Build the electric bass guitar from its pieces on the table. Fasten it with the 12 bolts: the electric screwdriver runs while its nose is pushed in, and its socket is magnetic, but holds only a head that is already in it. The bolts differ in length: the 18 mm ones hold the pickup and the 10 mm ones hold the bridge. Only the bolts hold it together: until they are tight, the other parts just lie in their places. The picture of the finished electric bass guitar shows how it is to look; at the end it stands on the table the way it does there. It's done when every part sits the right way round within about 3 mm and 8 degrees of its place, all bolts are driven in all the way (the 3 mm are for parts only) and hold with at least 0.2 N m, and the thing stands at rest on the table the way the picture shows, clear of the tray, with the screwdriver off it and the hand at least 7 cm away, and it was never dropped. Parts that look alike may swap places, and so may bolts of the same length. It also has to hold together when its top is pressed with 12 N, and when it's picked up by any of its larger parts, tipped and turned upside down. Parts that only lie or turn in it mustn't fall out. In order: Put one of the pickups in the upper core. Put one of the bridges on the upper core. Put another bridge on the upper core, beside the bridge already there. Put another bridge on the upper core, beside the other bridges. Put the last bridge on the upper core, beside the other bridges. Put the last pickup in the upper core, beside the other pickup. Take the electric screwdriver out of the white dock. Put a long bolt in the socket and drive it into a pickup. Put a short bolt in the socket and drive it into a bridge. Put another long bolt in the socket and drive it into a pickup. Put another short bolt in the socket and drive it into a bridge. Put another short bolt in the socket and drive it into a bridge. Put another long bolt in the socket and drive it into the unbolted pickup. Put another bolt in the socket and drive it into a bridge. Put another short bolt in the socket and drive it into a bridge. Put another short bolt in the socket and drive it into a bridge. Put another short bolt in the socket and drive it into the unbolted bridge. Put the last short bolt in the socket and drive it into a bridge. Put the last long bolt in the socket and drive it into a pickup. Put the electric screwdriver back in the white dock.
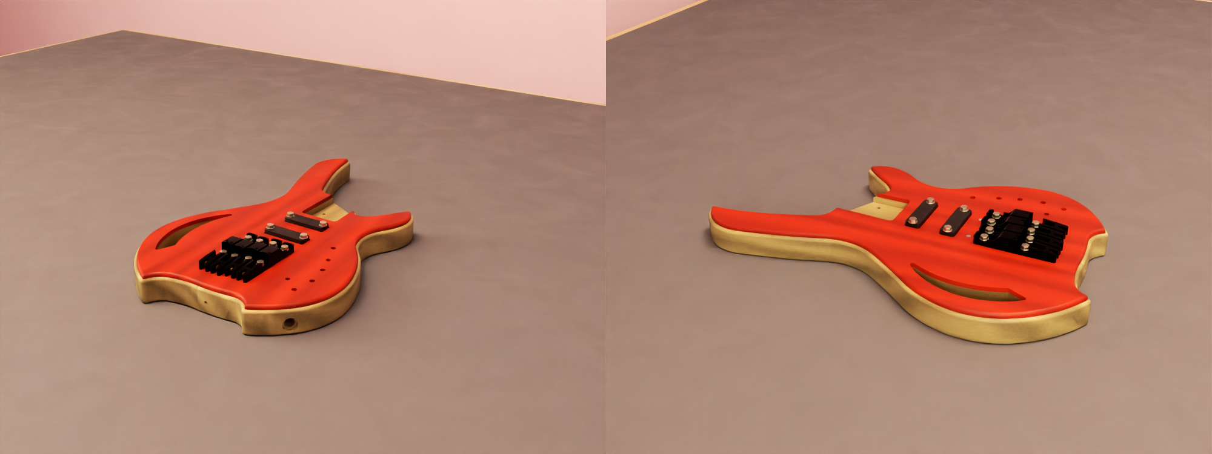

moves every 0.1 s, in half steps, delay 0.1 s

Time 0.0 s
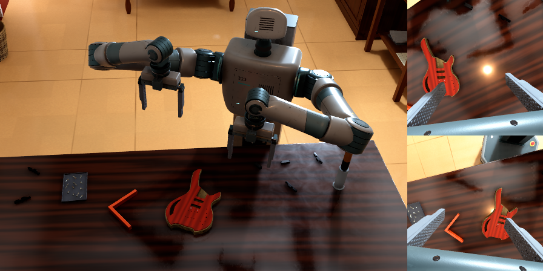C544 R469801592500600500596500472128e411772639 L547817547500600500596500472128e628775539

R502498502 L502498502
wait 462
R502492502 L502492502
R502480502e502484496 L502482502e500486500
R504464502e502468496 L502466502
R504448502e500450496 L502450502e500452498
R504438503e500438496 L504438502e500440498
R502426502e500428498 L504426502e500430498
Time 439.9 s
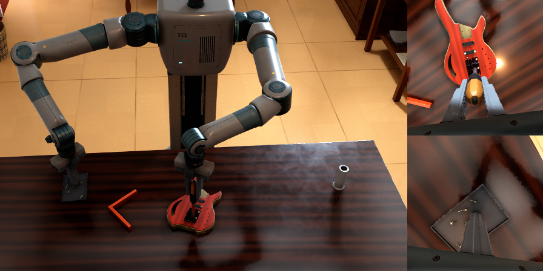C544 R378887578500600500564500577000e339777641 L499848533500600501592501461027e569771580

R496498507
R494498509
R494498509
R494498509 L501506502
R494498507
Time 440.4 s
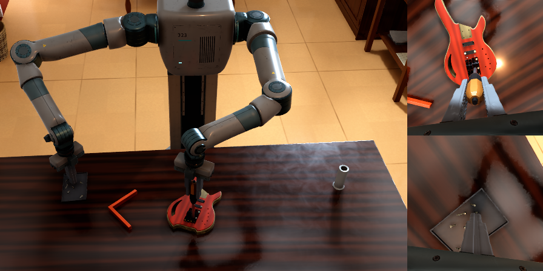C544 R376887579500600500564500577000e338776643 L499848533500600501592501461027e569771580

R497496505
hold
R502494500 L501506502
R504492499500500500514
R504492499500500500510
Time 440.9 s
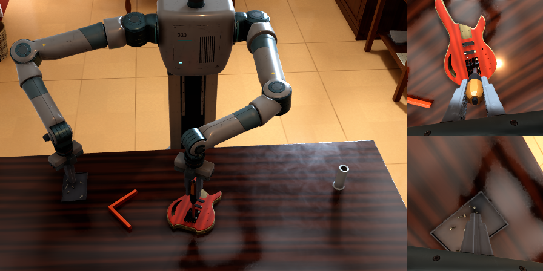C544 R375887580500600500564500577000e338776644 L499848533500600501592501461027e569771580

R504492499 L503508503
hold
hold
hold
hold
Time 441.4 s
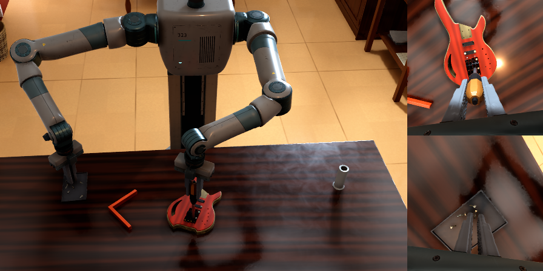C544 R376886580500600500564500577010e338776644 L499848533499600501592501461027e569771580

hold
hold
L501504502
hold
hold
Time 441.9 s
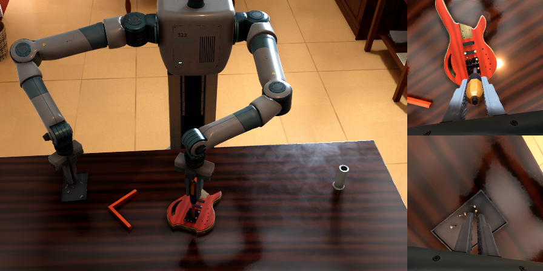C544 R376886580500600500564500577010e338776644 L499848533500600501592501461027e569771580

hold
L501500502
L501494502
L501494502
L501496502
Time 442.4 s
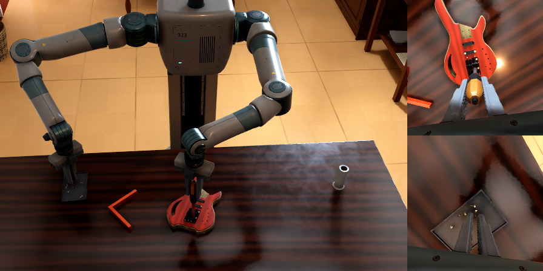C544 R376886580500600500564500577010e338776644 L499848533500600501592501461027e569771580

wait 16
R501500502
R501502502
R500506502498502501500
R500508502
R501508502
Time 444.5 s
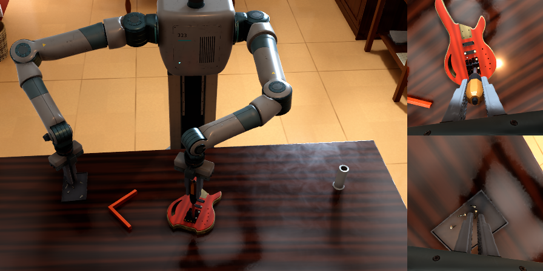C544 R376887580500600500565500576010e338776644 L499848533500600501592501461027e569771580

R503506503500500500500
R503504503
R501502502
hold
hold
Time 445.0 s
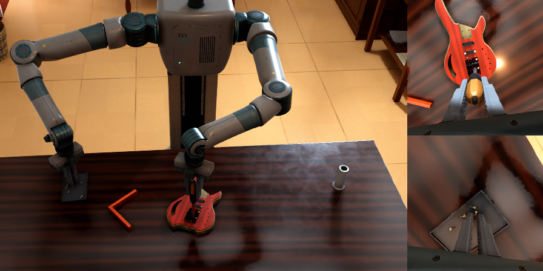C544 R376888580500600500565500576010e338777643 L499848533500600501592501461027e569771580

R501498502500500500490
hold
hold
hold
hold
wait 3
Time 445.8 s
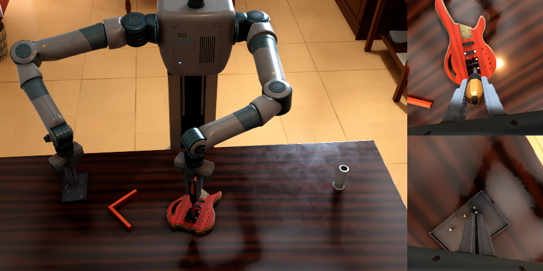C544 R376888580500600500565500576002e338777643 L499848533500600501592501461027e569771580

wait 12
R502496500
R502486500500494498500
R506472501500484498500
R515464500503472495500
R525462498504462493500
R532466494504456491500
R537472491502454490500
